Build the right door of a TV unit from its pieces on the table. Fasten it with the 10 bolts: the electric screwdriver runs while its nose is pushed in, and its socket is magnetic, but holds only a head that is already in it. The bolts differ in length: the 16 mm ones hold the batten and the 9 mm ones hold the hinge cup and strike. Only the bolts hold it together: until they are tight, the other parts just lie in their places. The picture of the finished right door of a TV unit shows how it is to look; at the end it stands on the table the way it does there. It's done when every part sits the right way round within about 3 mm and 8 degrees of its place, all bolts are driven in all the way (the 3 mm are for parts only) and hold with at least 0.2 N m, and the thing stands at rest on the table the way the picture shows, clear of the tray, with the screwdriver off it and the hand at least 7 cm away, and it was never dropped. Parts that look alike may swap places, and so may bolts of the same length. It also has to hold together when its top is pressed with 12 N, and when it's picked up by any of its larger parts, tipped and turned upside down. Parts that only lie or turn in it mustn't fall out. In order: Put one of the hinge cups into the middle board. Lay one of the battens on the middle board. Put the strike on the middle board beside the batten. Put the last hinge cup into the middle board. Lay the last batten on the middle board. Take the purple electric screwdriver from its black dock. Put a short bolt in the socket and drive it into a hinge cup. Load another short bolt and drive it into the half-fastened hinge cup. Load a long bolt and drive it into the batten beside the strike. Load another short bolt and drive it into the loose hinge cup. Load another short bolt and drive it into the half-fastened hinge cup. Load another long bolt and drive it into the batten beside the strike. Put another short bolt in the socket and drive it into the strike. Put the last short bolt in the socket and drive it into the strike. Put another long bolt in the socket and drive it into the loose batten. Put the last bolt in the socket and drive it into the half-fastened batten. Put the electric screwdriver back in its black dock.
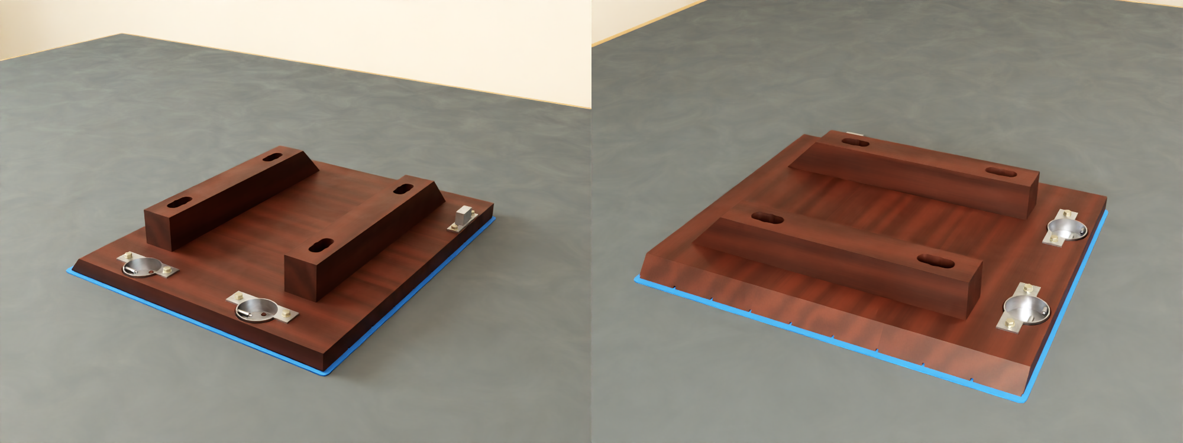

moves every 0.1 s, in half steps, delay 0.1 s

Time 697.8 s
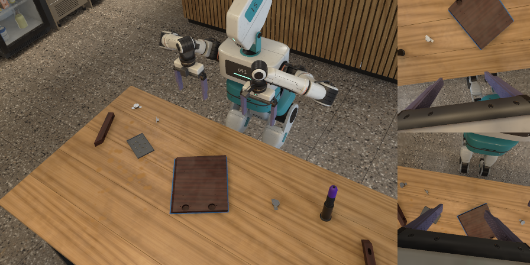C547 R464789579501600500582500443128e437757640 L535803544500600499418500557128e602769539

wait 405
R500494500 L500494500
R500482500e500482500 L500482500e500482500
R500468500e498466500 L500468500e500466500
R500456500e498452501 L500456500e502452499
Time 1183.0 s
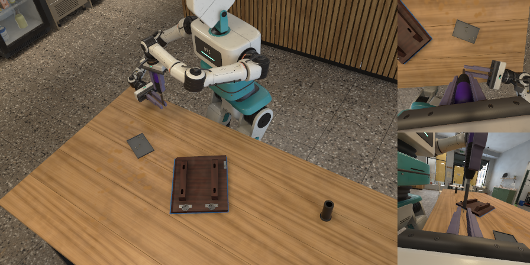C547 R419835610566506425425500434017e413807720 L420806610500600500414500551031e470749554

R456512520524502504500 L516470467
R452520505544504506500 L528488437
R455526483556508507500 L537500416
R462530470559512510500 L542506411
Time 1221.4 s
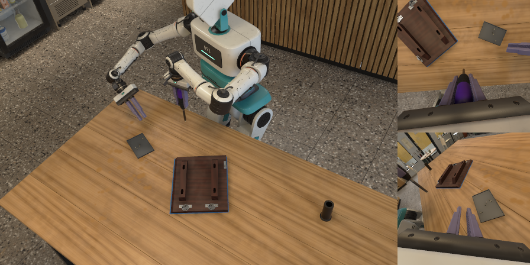C547 R391841592549567444416552489016e395790693 L453810578499600501415499552031e503755517

R477522476547538501500 L569520428
R485522478545540503500 L568524432e597514464
R490520481544540505497 L565526434
R493520486544542506500 L565526434
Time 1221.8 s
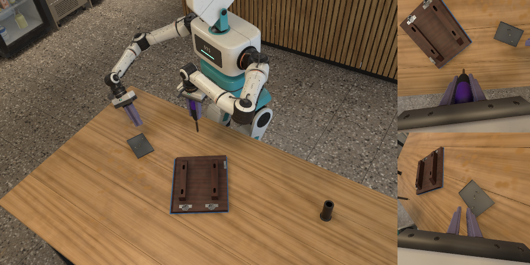C547 R387846587536583458417550526016e393784684 L466815564499600501415499552031e520758511

R496522491541544508500 L565524434
R500518492536544511507 L563518435498500500500
R505518495536546513500 L563518435
R511518498535546517500 L564518433
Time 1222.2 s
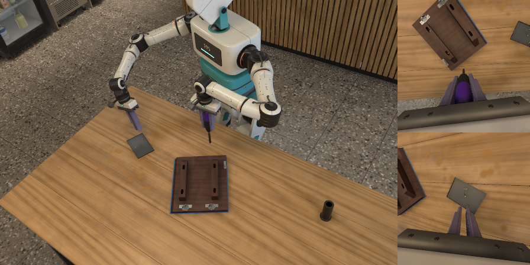C547 R386851585518596479432527568013e392778670 L483821548499600501415499552031e550762509

R514522501531546518500 L560522438
R515534506525540516500 L544534453
R513544507518530512500 L528544470
R507548506511516507500 L512546484
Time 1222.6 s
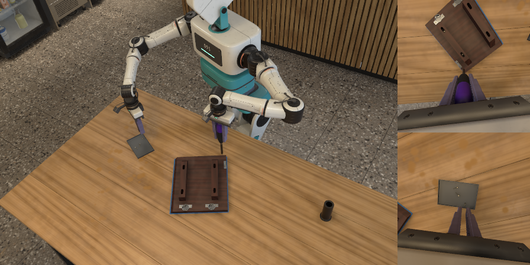C547 R389856585503600496453505588013e394777662 L494827537499600501415499552031e565763513

R502540500 L503540495
R500522500 L500520500
L500504502
hold
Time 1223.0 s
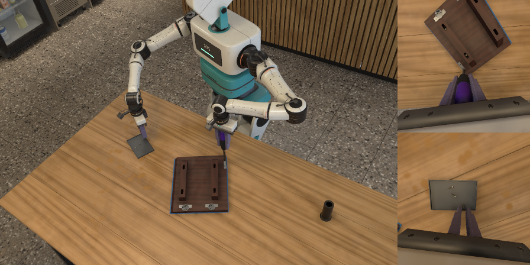C547 R389864585500600501460499592013e396780658 L495835535500600500415500552031e567764514

hold
hold
hold
hold
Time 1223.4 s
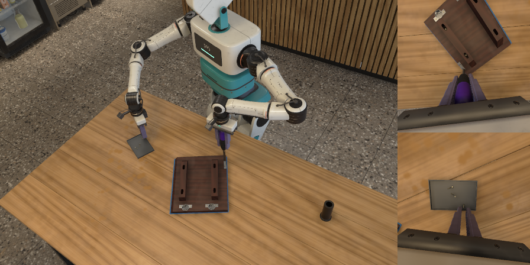C547 R389864585500600501460499591013e396780659 L495835535500600500415500552031e567764514

hold
hold
hold
hold
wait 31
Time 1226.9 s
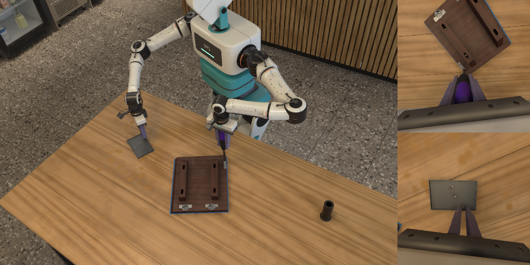C547 R389864585500600501460499591013e396780659 L495835535500600500415500552031e567764514

hold
hold
hold
hold
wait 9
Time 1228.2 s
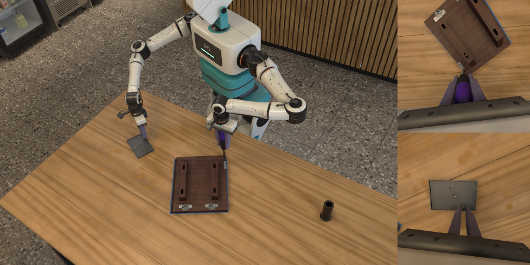C547 R389864585500600501460499591013e396780659 L495835535500600500415500552031e567764514

hold
hold
hold
hold
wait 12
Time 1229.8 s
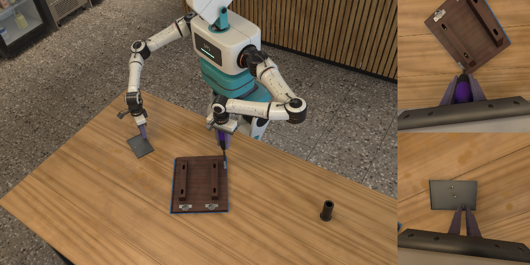C547 R389864585500600501460499591013e396780659 L495835535500600500415500552031e567764514

hold
hold
hold
hold
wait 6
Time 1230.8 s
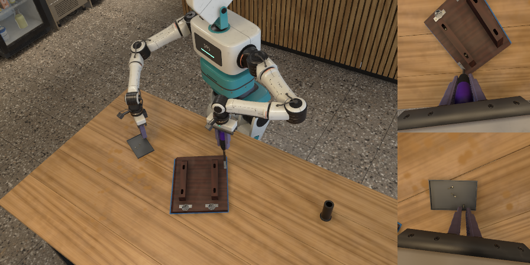C547 R389864585500600501460499591013e396780659 L495835535500600500415500552031e567764514

hold
hold
hold
hold
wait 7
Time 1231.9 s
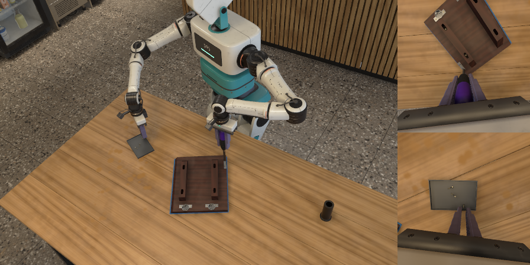C547 R389864585500600501460499591013e396780659 L495835535500600500415500552031e567764514

hold
hold
hold
hold
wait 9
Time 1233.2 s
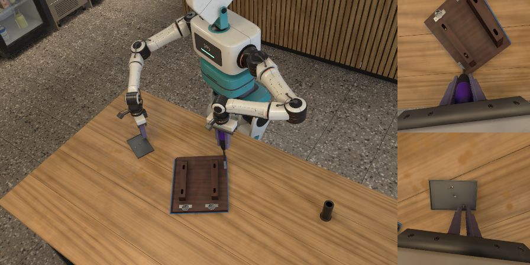C547 R389864585500600501460499591013e396780659 L495835535500600500415500552031e567764514

hold
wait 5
R499502498
R490506491500502502500 L501498502
R484508490 L501500504
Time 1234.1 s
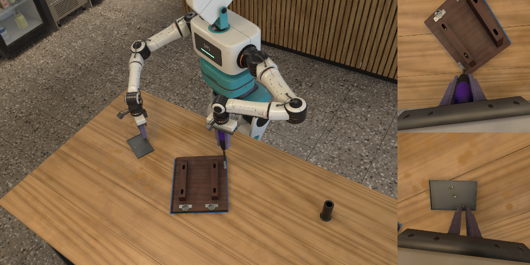C547 R389864585500600501460499591013e396780658 L495835535500600500415500552031e567764514

R482510491 L500502502
R485512494
R490514498 L500502500
R496514499500502500500 L500502500
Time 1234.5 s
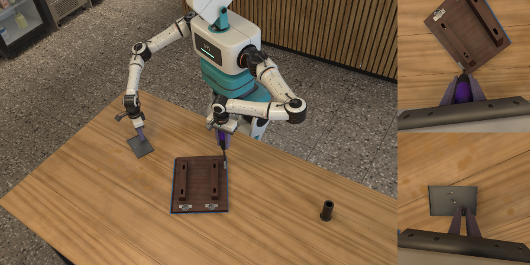C547 R385866583499600500460499592013e398782655 L495836535500600500415500552031e567764514

R500508500 L500502500
L500502500
hold
L498500500
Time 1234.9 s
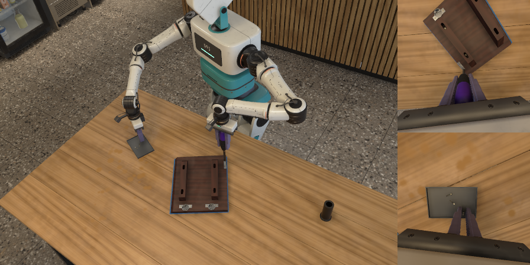C547 R385868583499600500461499592013e398782655 L495836535500600500415500552031e567765514

L498502500
R500502500500500500495
hold
R500502500500500500495
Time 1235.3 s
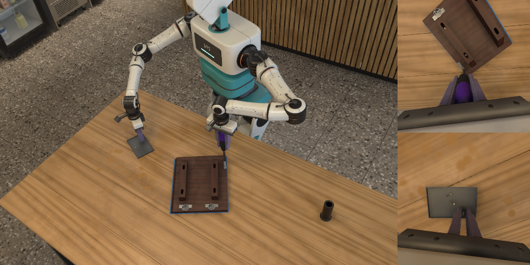C547 R385868583499600500461499592013e398782655 L495837535500600500415500552031e567765513

R500502500500500500492
hold
hold
hold
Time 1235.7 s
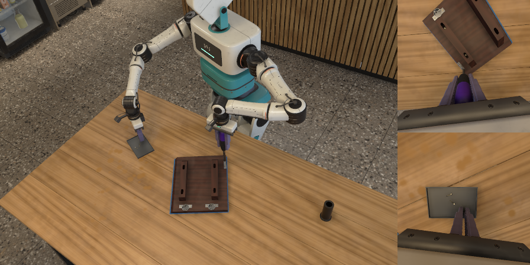C547 R385868583499600500461499592007e398782655 L495837535500600500415500552031e567765513

hold
hold
R500502502
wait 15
R493500496 L500502500
R485496492 L502506500
